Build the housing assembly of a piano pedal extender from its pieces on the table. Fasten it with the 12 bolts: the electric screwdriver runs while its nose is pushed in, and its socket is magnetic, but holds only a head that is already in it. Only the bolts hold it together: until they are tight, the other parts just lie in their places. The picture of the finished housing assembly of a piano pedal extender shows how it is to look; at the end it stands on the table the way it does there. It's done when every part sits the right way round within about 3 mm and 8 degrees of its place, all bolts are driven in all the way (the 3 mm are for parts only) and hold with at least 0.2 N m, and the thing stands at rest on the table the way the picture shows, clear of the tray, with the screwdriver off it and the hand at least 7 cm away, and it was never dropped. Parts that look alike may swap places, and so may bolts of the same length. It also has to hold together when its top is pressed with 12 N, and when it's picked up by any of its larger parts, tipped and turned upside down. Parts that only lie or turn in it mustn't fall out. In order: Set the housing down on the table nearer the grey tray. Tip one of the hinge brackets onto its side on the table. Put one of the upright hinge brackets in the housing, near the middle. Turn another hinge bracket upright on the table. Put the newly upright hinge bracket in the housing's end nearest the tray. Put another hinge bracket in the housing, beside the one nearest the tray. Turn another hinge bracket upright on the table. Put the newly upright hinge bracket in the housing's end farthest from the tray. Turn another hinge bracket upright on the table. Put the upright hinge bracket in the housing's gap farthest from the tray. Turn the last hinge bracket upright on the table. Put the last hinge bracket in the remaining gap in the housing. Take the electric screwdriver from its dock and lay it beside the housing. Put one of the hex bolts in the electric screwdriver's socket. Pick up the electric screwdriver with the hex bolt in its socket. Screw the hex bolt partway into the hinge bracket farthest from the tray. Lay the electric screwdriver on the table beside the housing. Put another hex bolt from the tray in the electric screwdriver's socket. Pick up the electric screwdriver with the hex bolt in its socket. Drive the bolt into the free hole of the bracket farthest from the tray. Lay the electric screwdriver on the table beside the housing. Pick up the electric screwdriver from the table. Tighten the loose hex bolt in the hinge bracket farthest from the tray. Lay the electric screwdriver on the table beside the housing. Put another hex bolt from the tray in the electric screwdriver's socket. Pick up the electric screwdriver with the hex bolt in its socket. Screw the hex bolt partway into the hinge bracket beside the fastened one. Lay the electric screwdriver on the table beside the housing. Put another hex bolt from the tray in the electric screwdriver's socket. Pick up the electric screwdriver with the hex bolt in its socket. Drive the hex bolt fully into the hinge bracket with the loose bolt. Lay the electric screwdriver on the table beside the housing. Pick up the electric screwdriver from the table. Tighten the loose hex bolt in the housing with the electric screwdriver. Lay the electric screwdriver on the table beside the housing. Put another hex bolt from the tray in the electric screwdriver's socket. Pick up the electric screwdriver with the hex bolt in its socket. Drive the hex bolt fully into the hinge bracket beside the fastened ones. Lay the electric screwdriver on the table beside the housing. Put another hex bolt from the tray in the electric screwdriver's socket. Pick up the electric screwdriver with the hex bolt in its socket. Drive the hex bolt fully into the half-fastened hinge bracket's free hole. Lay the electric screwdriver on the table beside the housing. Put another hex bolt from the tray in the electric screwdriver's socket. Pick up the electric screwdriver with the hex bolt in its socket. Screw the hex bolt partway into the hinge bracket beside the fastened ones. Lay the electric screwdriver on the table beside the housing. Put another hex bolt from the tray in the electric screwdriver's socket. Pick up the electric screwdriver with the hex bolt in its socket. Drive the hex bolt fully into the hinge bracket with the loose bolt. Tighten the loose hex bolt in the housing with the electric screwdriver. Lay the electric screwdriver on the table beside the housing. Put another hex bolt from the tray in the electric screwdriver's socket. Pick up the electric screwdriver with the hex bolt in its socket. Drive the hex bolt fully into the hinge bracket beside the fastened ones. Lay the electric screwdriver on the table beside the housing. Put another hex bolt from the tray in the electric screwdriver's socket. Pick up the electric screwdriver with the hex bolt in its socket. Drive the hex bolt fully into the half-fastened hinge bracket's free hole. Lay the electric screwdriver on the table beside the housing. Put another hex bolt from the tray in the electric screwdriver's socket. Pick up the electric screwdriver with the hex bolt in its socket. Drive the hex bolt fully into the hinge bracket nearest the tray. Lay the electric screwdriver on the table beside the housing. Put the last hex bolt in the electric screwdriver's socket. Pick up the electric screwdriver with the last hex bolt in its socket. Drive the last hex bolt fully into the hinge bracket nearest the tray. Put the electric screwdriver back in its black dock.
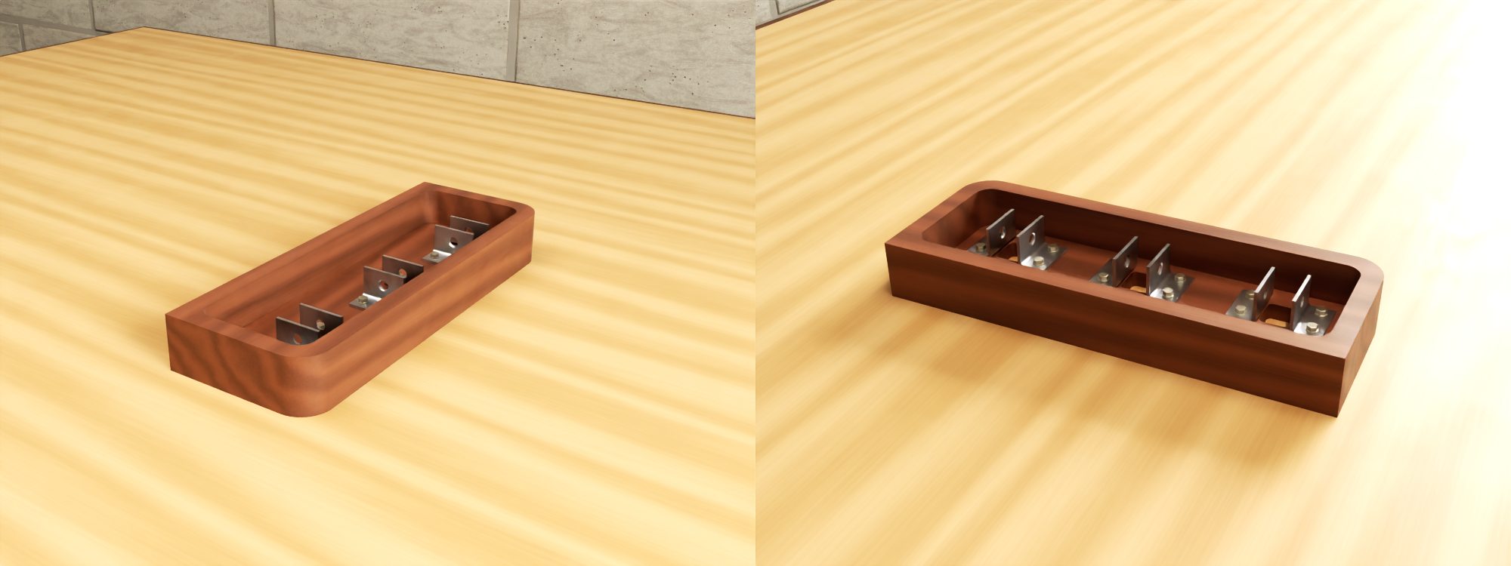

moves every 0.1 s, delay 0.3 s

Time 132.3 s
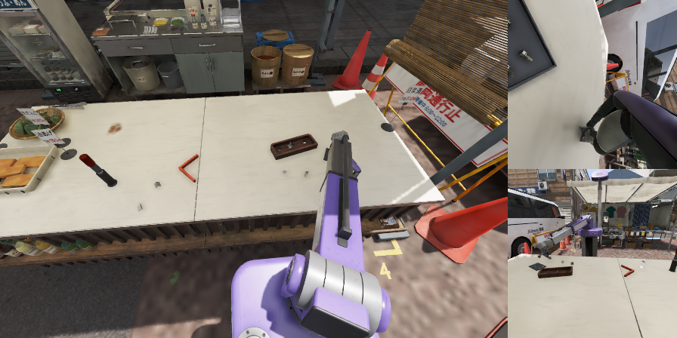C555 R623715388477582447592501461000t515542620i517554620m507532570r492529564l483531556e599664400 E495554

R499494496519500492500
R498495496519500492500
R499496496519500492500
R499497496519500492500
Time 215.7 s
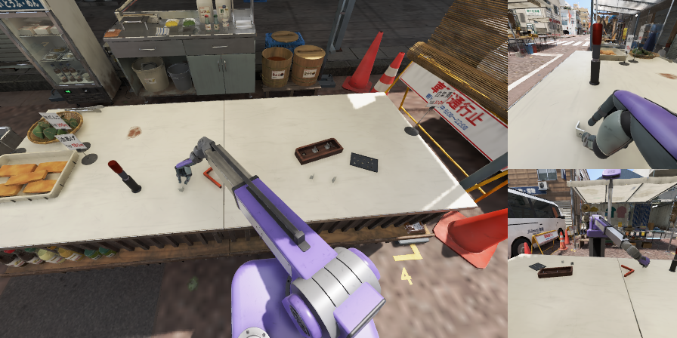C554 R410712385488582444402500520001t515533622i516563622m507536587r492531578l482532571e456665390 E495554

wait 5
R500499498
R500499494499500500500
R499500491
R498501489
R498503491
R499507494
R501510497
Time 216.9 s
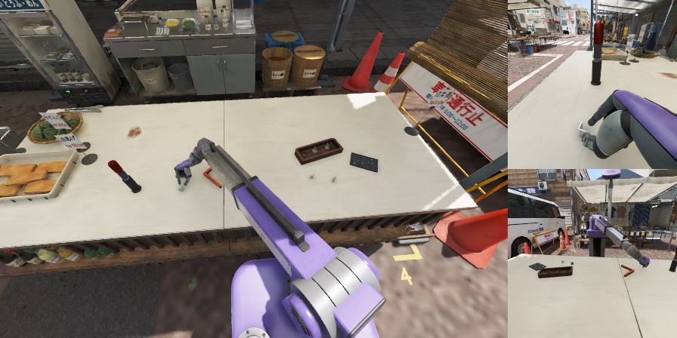C554 R409712383488581443402500520001t515533622i516563622m507536587r492531578l482532571e456666389 E495554

R501510499
R501508499
R501505499
R501502499t500503500i500497500
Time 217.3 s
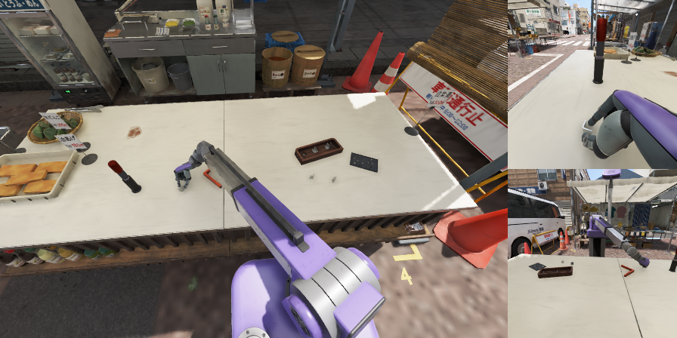C554 R409715382488581443402500520001t515533622i516563622m507536587r492531578l482532571e456668387 E495554

Rt501504499r500500499
R500499500t501509497i501492498m500499497r500499497l501499498
Rt501511496i501490497m500498496r500499496l501499496
Rt500507498i501493498m500498496r500499496l502499496
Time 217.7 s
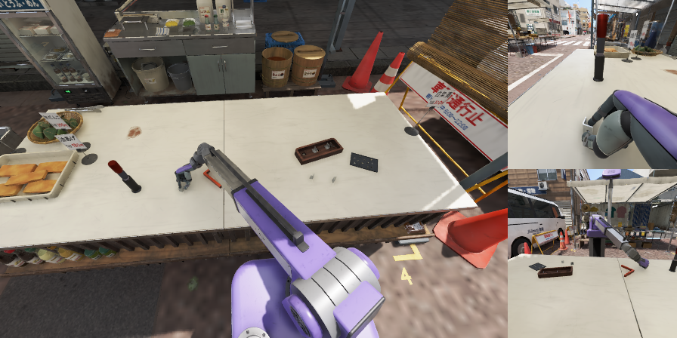C554 R409717381488581443402500520000t515534622i516561622m507536587r492531578l482532571e456670387 E495554

Rt501506498i501495499m500498496r500499496l502499496
Rm500498496r500499496l502500496
Rt501507498i501495499m500498496r500499496l501499496
Rt500509498i501493498m500498496r500499496l501499496
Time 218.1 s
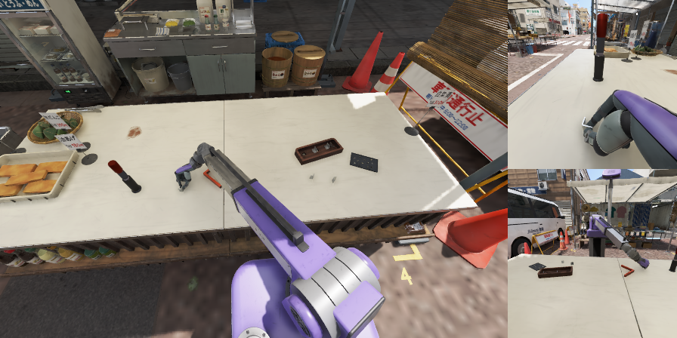C554 R409717382488581443402500520000t516541620i517555620m507535584r492530575l483531567e455670387 E495554

Rt500510498i501492498m500499496r500499496l500499496
Rm500499496r500499496
Rt500511496i501492497m500499496r500499496l500500498
Rm501499496r500499496l500501498
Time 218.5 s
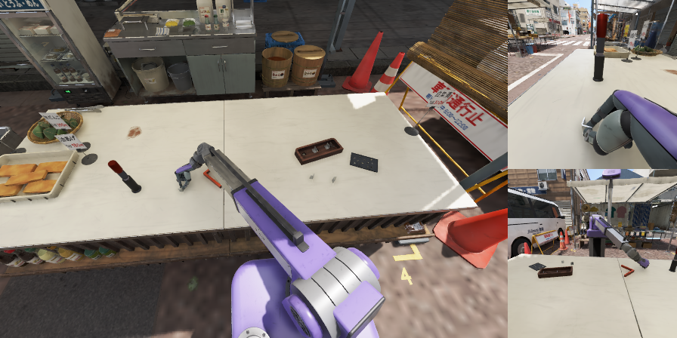C554 R409717382488581443402500520000t516541621i517554620m506534581r492529571l484530562e455670387 E495554

Rm501499496r500500496
Rm501499496l500501499
Rm500499496
Rm500499496r500501498
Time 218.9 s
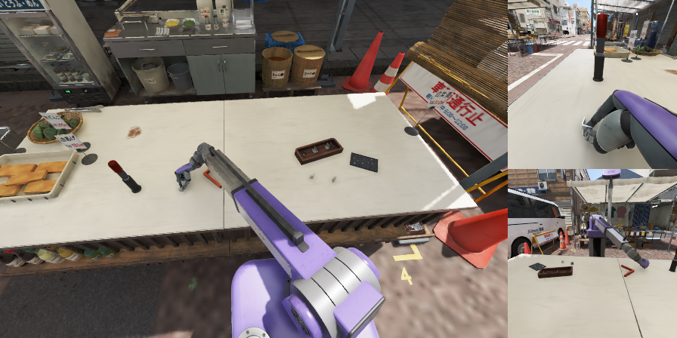C554 R409717382488581443402500520000t516542621i517554620m506534579r492528567l483530558e455670387 E495554

R501498499m500499496
R501496499m500499496r500501498l501500500
R501494499505500499500m500499496
R501492498512500498500m500499496
R500492496518500496500t501510497
R500493495520500496500
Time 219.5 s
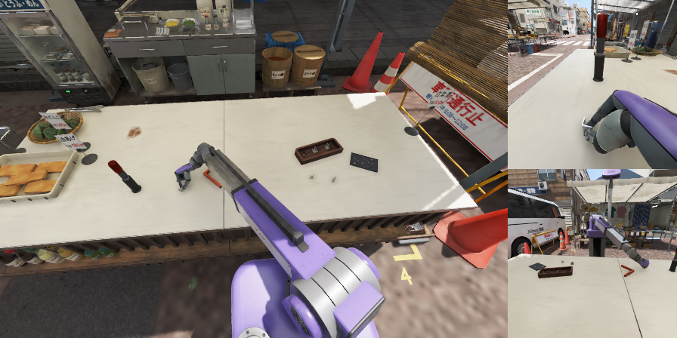C554 R409717381488581443402500520000t515542621i517554621m507533574r492529564l483531557e456670387 E495554

R500495496520500496500
R500495496520500497500
R501496496520500496500
R500496495520500496500
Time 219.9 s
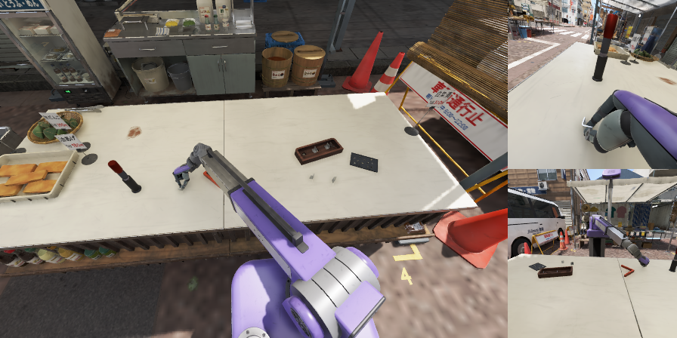C554 R409715381492591459402500520000t515543621i517555621m507532571r492529564l483531557e454663379 E495554

R500497496520500496500
R500498496520500497500
R501499496519500496500
R500499495519500496500
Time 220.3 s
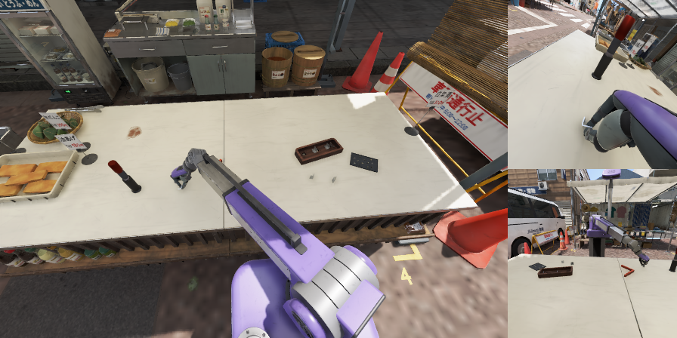C554 R409714381497599484402501520000t515543622i517555621m507532571r492529564l483531557e453658368 E495554

R500500495520500496500
R500500495520500497500
R501501496520500496500
R500501496520500496500
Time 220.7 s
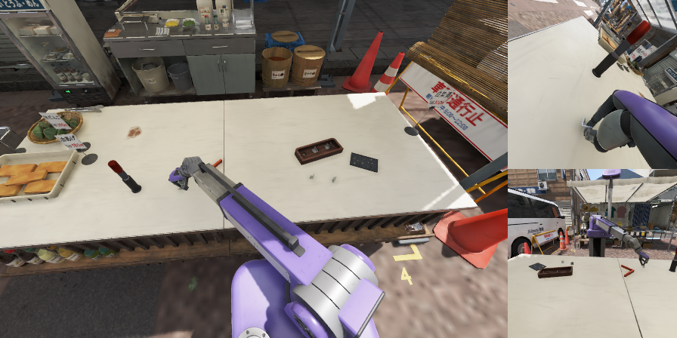C554 R409714381503600509402501520000t515543622i517555621m507532571r492529564l483531557e452657356 E495554

R500502496520500496500
R500503496520500496500
R500503496520500496500
R500504497520500496500
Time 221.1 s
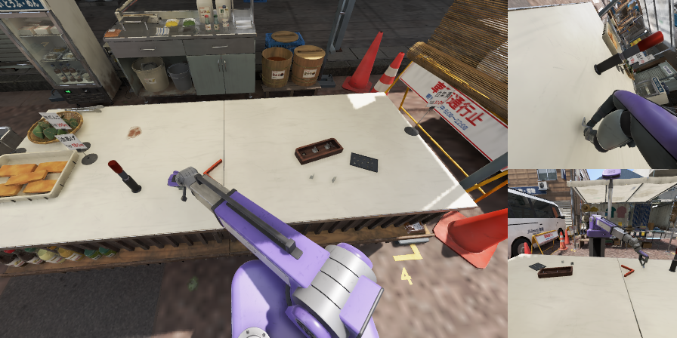C554 R409715380508594534402501521000t515543622i517555621m507532571r492529564l483531557e450659344 E495554

R500504497520500496500
R500505497520500496500
R500506497520500496500
R500507497520500496500
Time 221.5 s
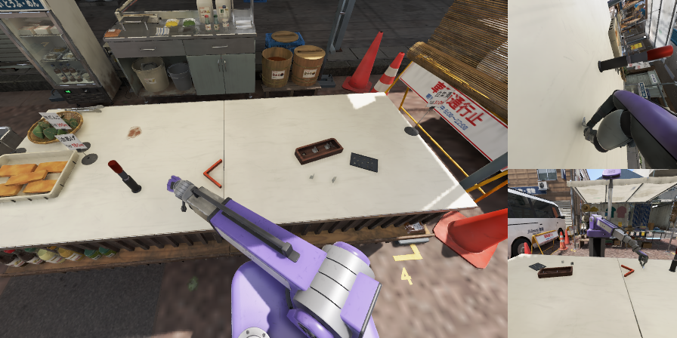C554 R409716380513581557402501521000t515543622i517555621m507532571r492529564l483531557e448664333 E495554

R500505498515500498500
R500504499508499499500
R501502500
R502502501t501509496i501492497
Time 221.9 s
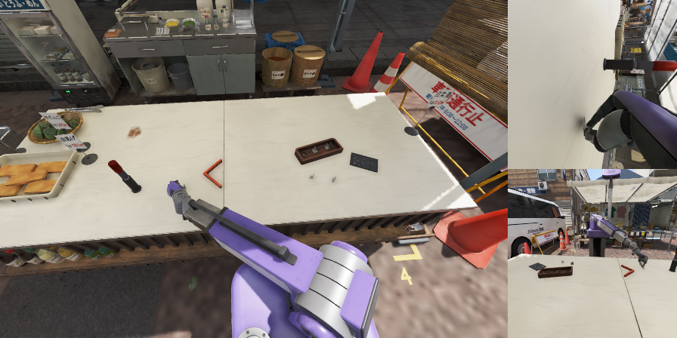C554 R409718380517564575402501522000t515543622i517554621m507532571r492529564l483531557e447672325 E495554

R501501500t501504498i501496499
Rt501500500i500501500m500500501r500500499
R501500500t500499500m500500501r500500499
Ri500501500m500500499r499500500
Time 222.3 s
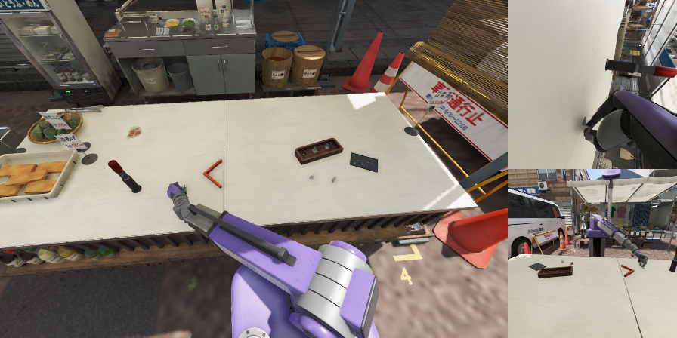C554 R409719380517558580402500521000t515542622i517554620m507532571r492529564l483531557e446676323 E495554

Rt500499500i500501500m500500499r499500500
Rt500502499i498510502m500504515r499502514l499501514
Rt501507497i499506501m500503514r499502511l499501512
Rt501507496i499500500m500501508r499501505l500501507
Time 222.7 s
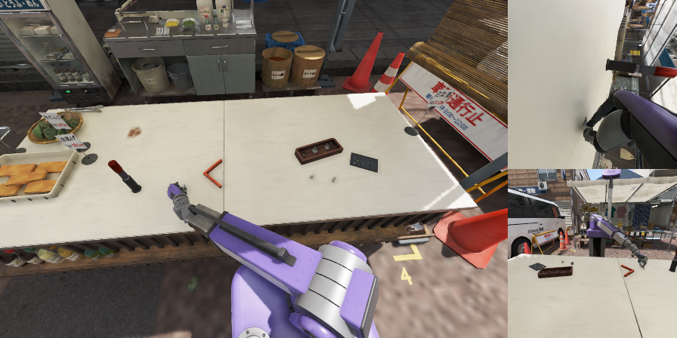C554 R409720380517558580402500521000t515541622i517556621m507533571r493529564l483531557e446676323 E495554

Rt501504497i501496499m500500502r500500499l500501501
Rt499495500i500499500m500501502r500501500l500500501
Rt498486502i499505501m500501506r500501503l500500504
Rt498486502i499507501
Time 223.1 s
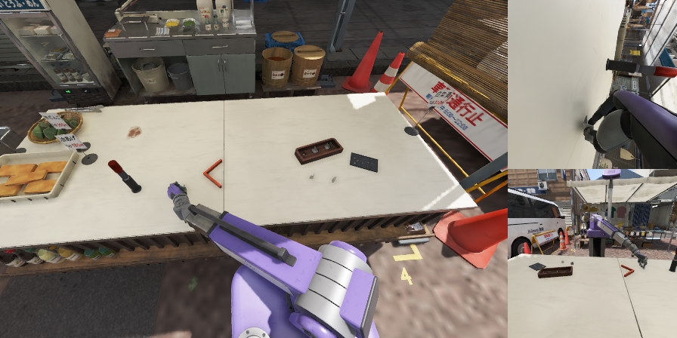C554 R409720380517558580402500521000t516544620i516562622m507535581r491530575l482531567e446676323 E495554

Rt499490502i499505501m500501505r500500502l500501502
Rl500501502
hold
hold
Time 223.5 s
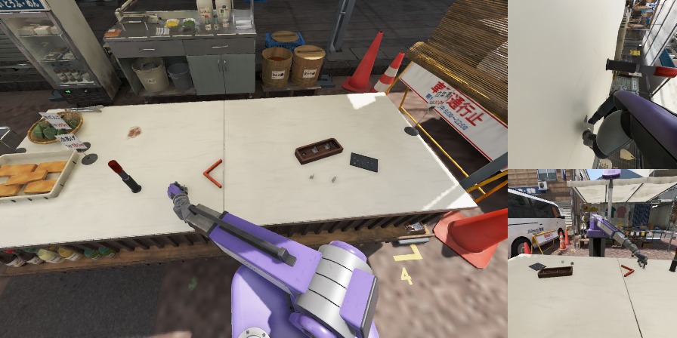C554 R409720380517558580402500521001t515534621i515564622m507535585r491531577l482531569e446676323 E495554

hold
hold
R501498500
hold
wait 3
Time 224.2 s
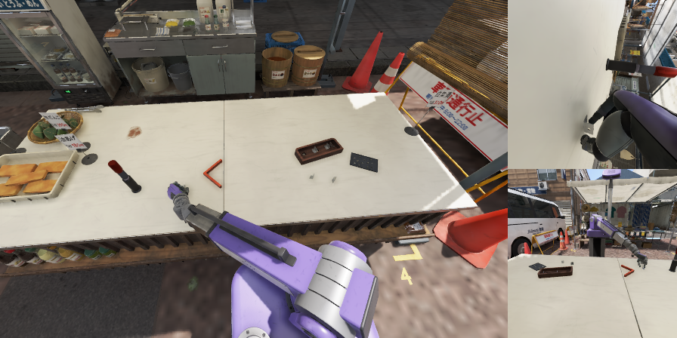C554 R409720380517558580402500521007t515529622i515566623m507536587r491531578l482532570e446676323 E495554

hold
R500497500
R501492499
R501486498
R500481496
R499482496
R500488498
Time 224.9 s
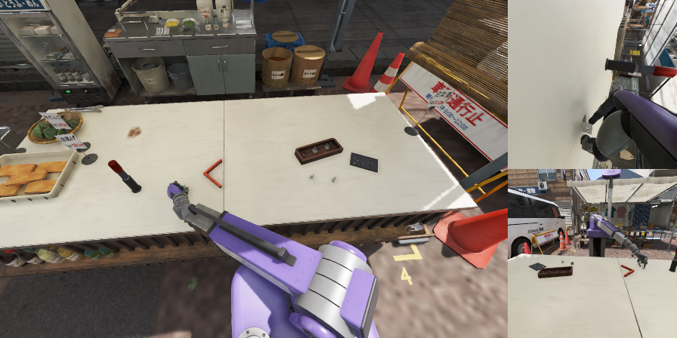C554 R409718380517558580402500521007t515529622i515566623m507536587r491531578l482532570e446675323 E495554

hold
R501499500
hold
hold
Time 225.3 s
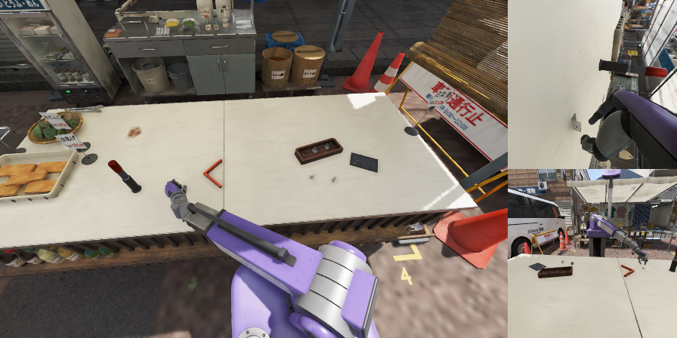C554 R409713379517558579402500521007t515529622i515566623m507536587r491531578l482532570e447670322 E495554

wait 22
Rt500498500i500503500m499501501
Rt500488502i501514501m499508513
Rt500475502i503524499m498531531
Rt500468500i506529497m499552534
Rt501474499i505524496m499559523
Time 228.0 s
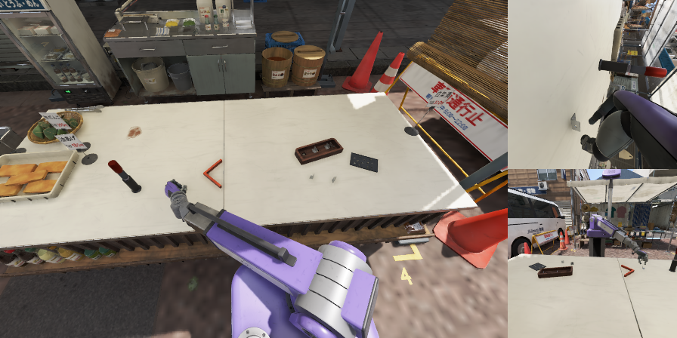C554 R409713379517558580402500521009t515528622i515567623m506537588r491531578l482532570e447670322 E495554

Rt500482497i506515496m502541507
Rm502522500
Rt500496499
hold
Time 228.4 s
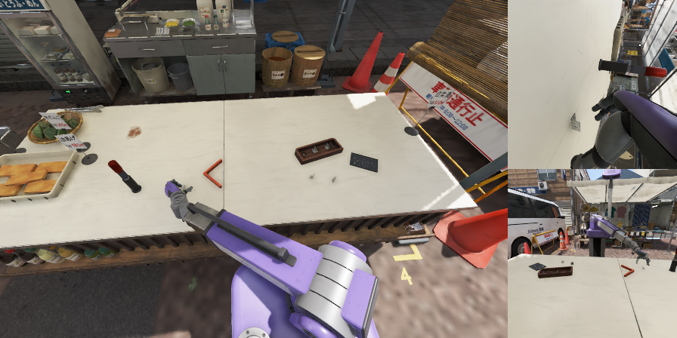C554 R409713379517558580402500521084t515496623i521599621m505592624r491531578l482532570e447670322 E495554

Ri500501500
Rt500502500i500485504m500499500
R502497503495500501500t500506500i500477504m500496499
R503495507489501502500t500509500i500492503m500492500
R503494510484501503500t500510500i500499501m500490500
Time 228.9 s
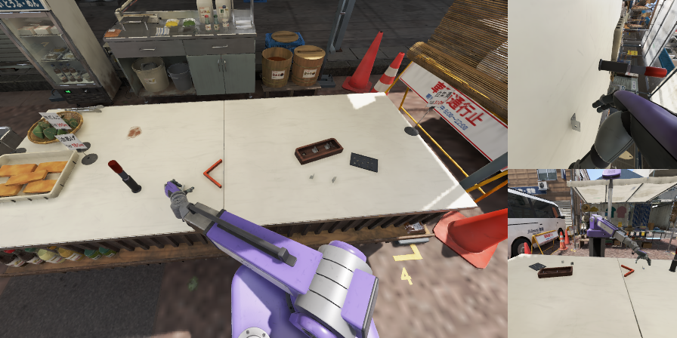C554 R409713379517558580402500521093t515490622i524603619m506605623r491531578l482532570e447670322 E495554

R502494510482500504500t500511500i500501500m500489500
R502494510481500504500t500511500i500493500m500489500
R503495510480500505500t500511500i500490500m500489500
R503496509480500504500t500509500i500489500m500489500
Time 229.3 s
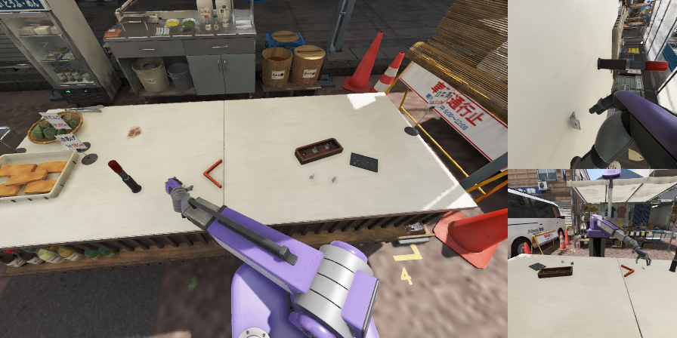C554 R409712380517567572402501522080t515499622i524590623m506598623r491531578l482532570e447666327 E495554

R503497508481500504500t500507500i500489500m500489500
R502497508481500504500t500505500i500489500m500488500
R502497509480500505500t500506500i500489500m500488500
R503498509480500505500t500506500i500489500m500488500
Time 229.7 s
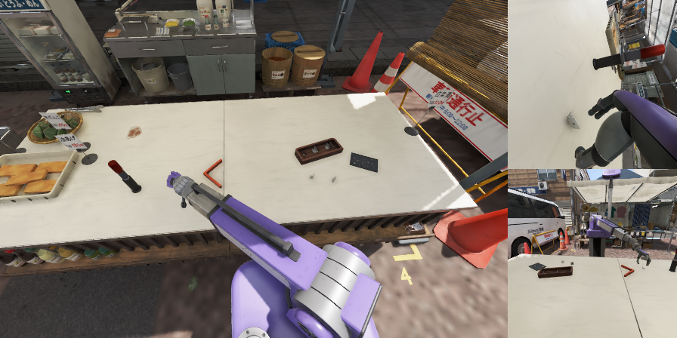C554 R410711383512584553402501521056t515511622i524580623m506584623r491531578l482532570e449659338 E495554

R503498510481500505500t500508500i500496500m500489500
R504499510481500504500t500508500i500495500m500494500
R503499510481500504500t500509500m500496500
R503501509483500503500t500509500
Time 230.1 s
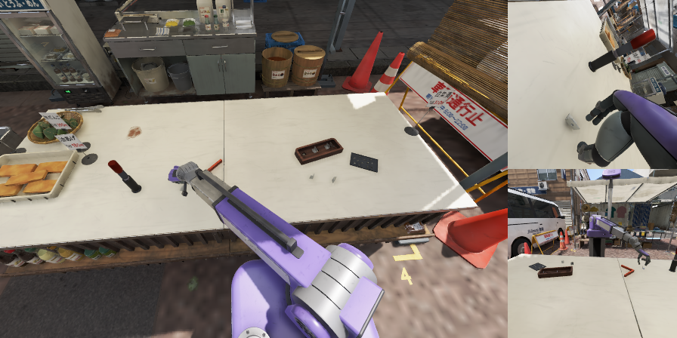C554 R410711386507595530402500521035t515518622i524567623m506570623r491531578l482532570e451655350 E495554

R503503508486500503500t500505500
R503503506492500502500
R502501502496500501500t500503500
R501499500
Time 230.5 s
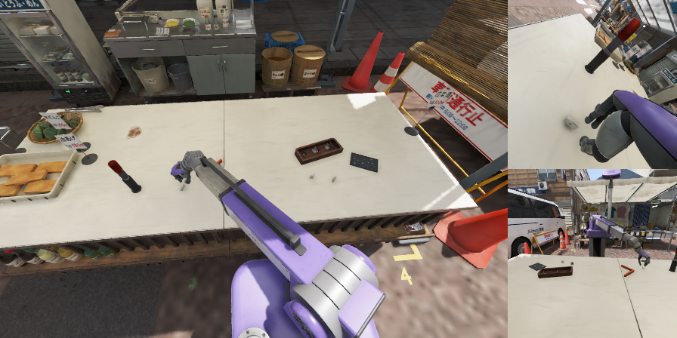C554 R411711388502600507402500520020t515528622i524562623m506563623r491531578l482532570e453654364 E495554

hold
hold
hold
hold
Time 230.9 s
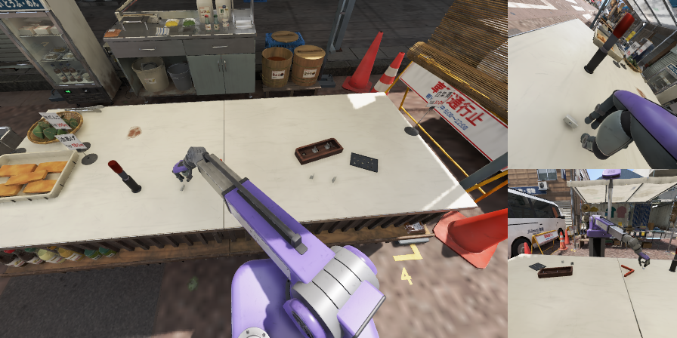C554 R411712389500600499402500520015t516532622i524562623m506562623r491531578l482532570e454655368 E495554

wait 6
R501499499
R499499494
R497499486500501500500
R495499481
R495500480500502501500
R497505486
R499511492
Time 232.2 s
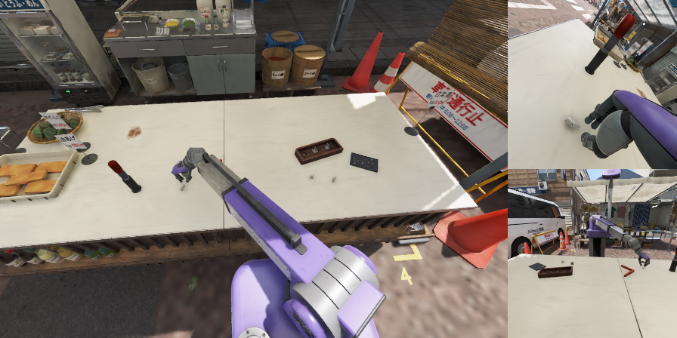C554 R410712387500600499402500521014t516533622i524562623m506562623r491531578l482532570e454655366 E495554

R500515498
R501514499t499501500i500498500m500498500
R501509500t500502499m500498499
Rt500507497i499496499m500496498r500500498l501500499
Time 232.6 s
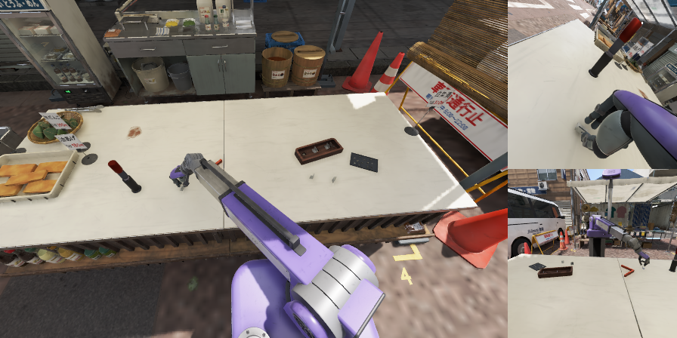C554 R409714382499600499403500523014t516533622i524562623m506562623r491531578l482532570e453657361 E495554

Rt501511496i499494499m500494498r500499496l501499496
R501499499t501511496m500495498l502499496
Rr500499496l502499496
Ri500497499m500497499r500499496l502500496
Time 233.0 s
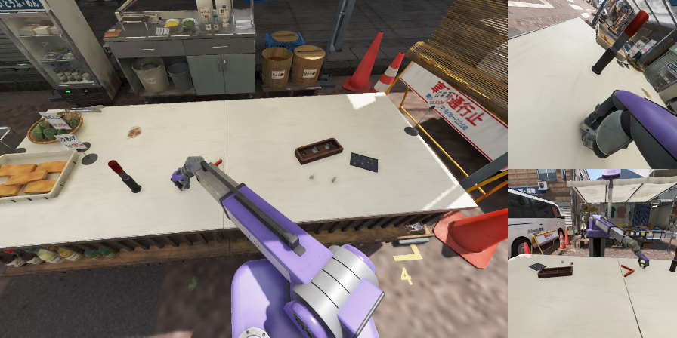C554 R409718382499600499403500522010t515535621i524560622m506560622r491531578l482532570e453661361 E495554

Rt500505499i499496499r500499496l501499496
Rr500499496l501499496
Rr500499496l500499496
Rt501506498i500496499m499496499r500499496
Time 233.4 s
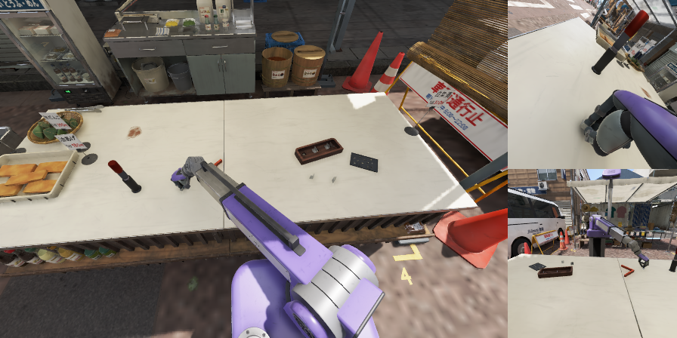C554 R409718382499600499403500522000t516542619i523556622m506556621r492530574l483531565e453661361 E495554

Rr500499496
Rt501507498r500499496l500501498
Ri499496499r500500496
Rm500496499
Rt500508497i499495499r500500497l501501499
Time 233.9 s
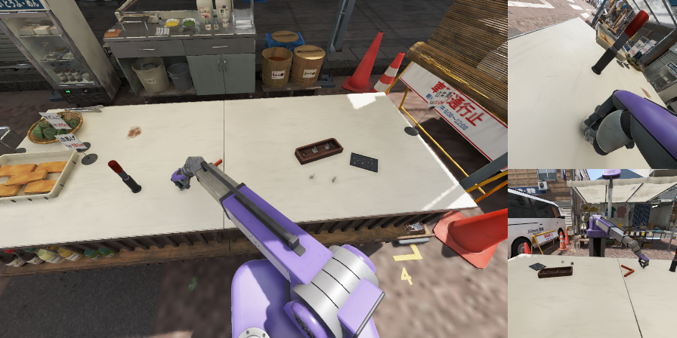C554 R409718382499600499403500522000t516542620i523556621m506555622r492528568l483530559e453661361 E495554

Rr500500497
Rm500495498
Rr500501498
R501498500t501507497i499497499m500496498l500500501
R501495500t500506498m500497499
R501491500t500505498i500498499
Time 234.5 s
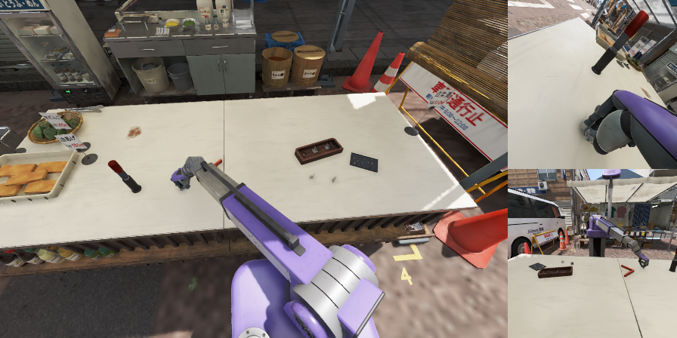C554 R409718382499600499403500522000t516542620i523555621m506555622r492528564l484531556e453661361 E495554

R501486499
R501484499m499497499l501500502
R501483499t500504499i500498500r499500500
R501486499l501500503
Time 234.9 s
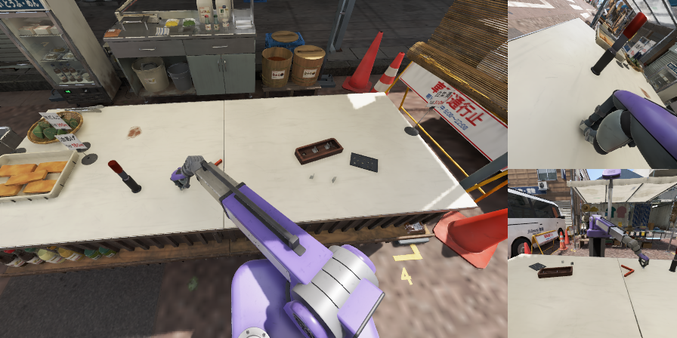C554 R409716382499600499403500522000t516542620i523555621m507555622r492529564l483531556e453660361 E495554

Rl500500503
Ri500499500r500501500
Rt501505498
Rl501500502
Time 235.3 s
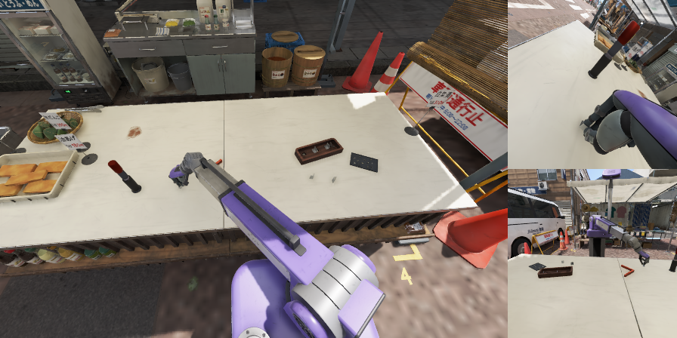C554 R409711382499600499403500522000t515542621i524555621m506555623r492529565l483531558e453655361 E495554

Rt501506498i499498499
Ri499497499r500500499l501500502
hold
Rt500505498m500496498
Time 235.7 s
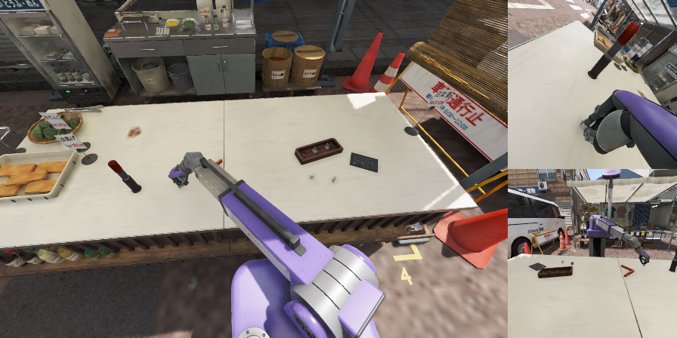C554 R409711382499600499403500522000t516542621i524556622m506555623r492530566l483531559e453654361 E495554

Rr499500499
hold
hold
Rm500497499r500500499
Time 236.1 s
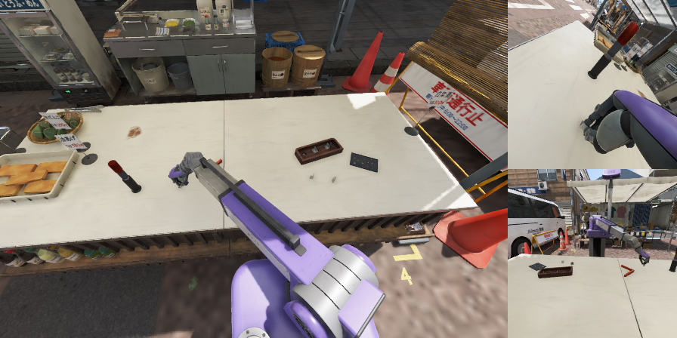C554 R409711382499600499403500522000t516542621i524556621m506555623r492530567l483531559e453654361 E495554

R500496500
R500487500
R500481500
R501485499
hold
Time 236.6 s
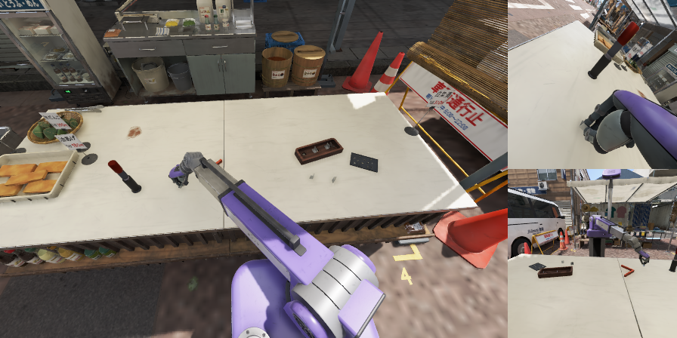C554 R409711382499600499403500522000t516542621i524556621m506555623r492530567l483531560e453654361 E495554

hold
hold
hold
hold
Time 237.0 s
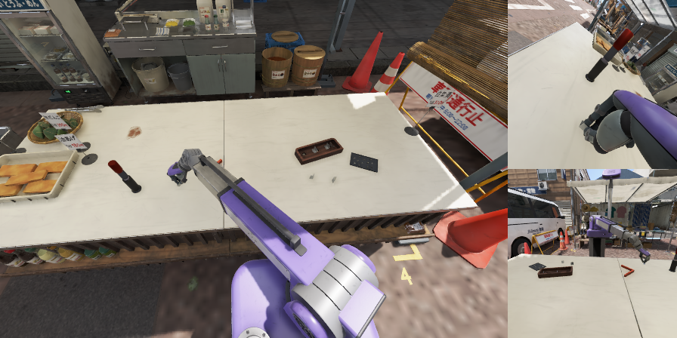C554 R409706382500600499403500522000t516542621i524556621m506555623r492530567l483531560e453650361 E495554

Rm500496498 B500497500
B500491500
R501498500 B500483500
B501474500
B501465500
Rt501505498 B501457500
B501450500
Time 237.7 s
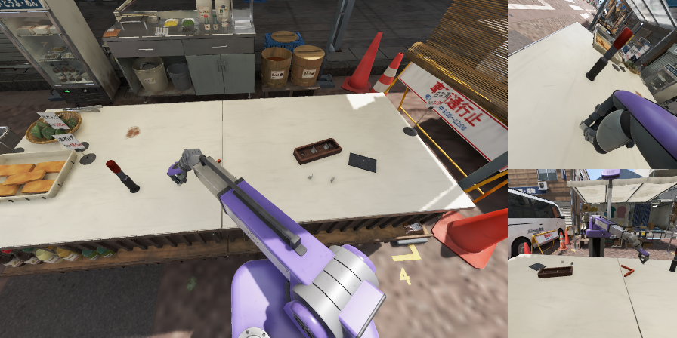C554 R411706380500600499402500521000t516542621i524556621m507555623r492530567l483531560e456650359 E495554

B501444501
B501439501
B502434500
B502429500
